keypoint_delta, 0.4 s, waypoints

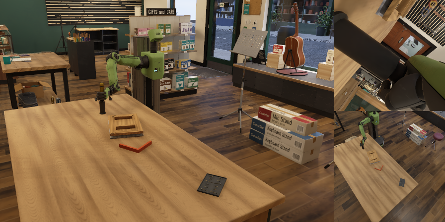R -515 622 1971, -88 0 -48, 48 1 -88, 0, tips 34 61 104, 20 37 71, 6 37 71, -9 34 67. Base. Camera 750, 0 34 94, 100 -1 0

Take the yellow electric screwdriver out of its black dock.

R502500502499501499500501499t500503498i501509488m500503488r499505488 B500500500
